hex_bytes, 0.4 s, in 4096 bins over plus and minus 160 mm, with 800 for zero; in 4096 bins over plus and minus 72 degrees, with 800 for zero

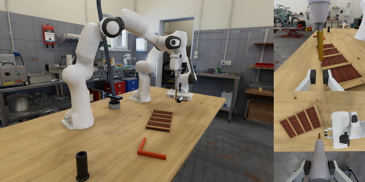R 294 140 1129, 1 100 0, 59 -1 81, 34. L 315 336 1163, -44 15 -89, -89 3 45, 14. Camera 464, 1 23 97, 100 -2 0

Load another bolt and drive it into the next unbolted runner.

9B54F78B3800800800B187F581D55A7C67559F7D46
